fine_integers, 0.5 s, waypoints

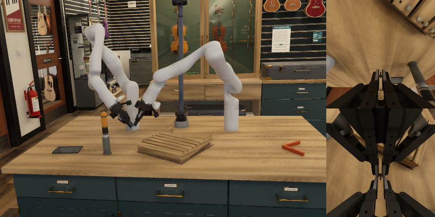R 339 -274 121, 0 61 -79, 100 0 0, 12. L 339 -232 132, -1 -51 -86, 100 -1 -1, 6. Camera 2002 176 633, -96 -14 -24, -14 99 -4
33922,-27416,12117,-18452,-18429,-6218,1203,33862,-23233,13170,19320,19251,-5372,590

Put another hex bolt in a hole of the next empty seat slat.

33679,-29884,14873,-19012,-17893,-5922,1200,33899,-22773,13982,19315,19254,-5374,334
